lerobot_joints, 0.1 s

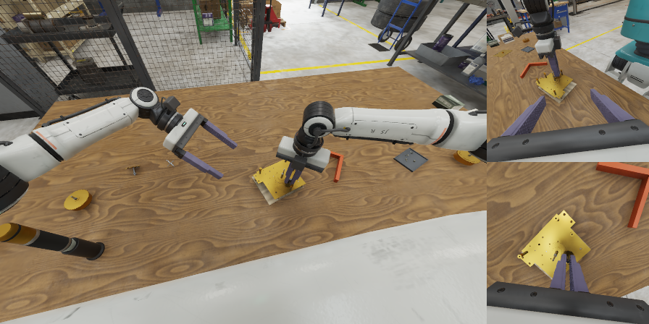R joints 73 56 -89 117 -104 82 99, 388 -230 57, 0 1 -100, -61 -80 0, 9. L joints 74 24 -85 68 132 -75 93, 453 -26 148, -41 -70 -58, -87 50 0, 110. Torso joints 354. Base. Head -12 54. Camera 142 -15 554, 58 -12 -81, -21 -98 0
{"right_j1.pos": 72.7, "right_j2.pos": 55.6, "right_j3.pos": -89.5, "right_j4.pos": 116.7, "right_j5.pos": -104.5, "right_j6.pos": 81.8, "right_j7.pos": 99.3, "right_grip.pos": 7, "left_j1.pos": 73.7, "left_j2.pos": 23.8, "left_j3.pos": -84.6, "left_j4.pos": 67.8, "left_j5.pos": 131.6, "left_j6.pos": -74.9, "left_j7.pos": 92.5, "left_grip.pos": 86, "t1.pos": 354.1, "forward.pos": 0.0, "left.pos": 0.0, "turn_left.pos": 0.0, "pan.pos": -11.9, "tilt.pos": 53.9}

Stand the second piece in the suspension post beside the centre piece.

{"right_j1.pos": 72.9, "right_j2.pos": 55.6, "right_j3.pos": -89.3, "right_j4.pos": 116.8, "right_j5.pos": -104.3, "right_j6.pos": 82.1, "right_j7.pos": 99.3, "right_grip.pos": 0, "left_j1.pos": 73.7, "left_j2.pos": 23.9, "left_j3.pos": -84.5, "left_j4.pos": 67.8, "left_j5.pos": 131.6, "left_j6.pos": -74.9, "left_j7.pos": 92.5, "left_grip.pos": 86, "t1.pos": 354.1, "forward.pos": 0.0, "left.pos": 0.0, "turn_left.pos": 0.0, "pan.pos": -11.9, "tilt.pos": 54.0}
